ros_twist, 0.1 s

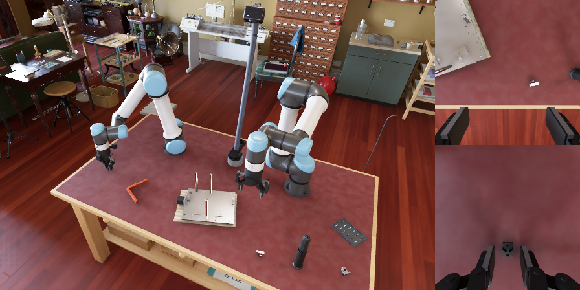R 419 -681 33, -1 0 -100, 6 100 0, 30. L 498 260 313, 2 0 -100, 0 100 0, 85. Camera 1371 488 1252, -72 -33 -61, -42 91 2

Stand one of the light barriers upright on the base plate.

right_twist: {linear: {x: 0.001, y: -0.006, z: -0.025}, angular: {x: -0.06, y: -0.08, z: 0.09}}
right_gripper: {position: 0.012}
left_twist: {linear: {x: 0.000, y: 0.000, z: 0.000}, angular: {x: 0.00, y: 0.00, z: 0.00}}
left_gripper: {position: 0.085}
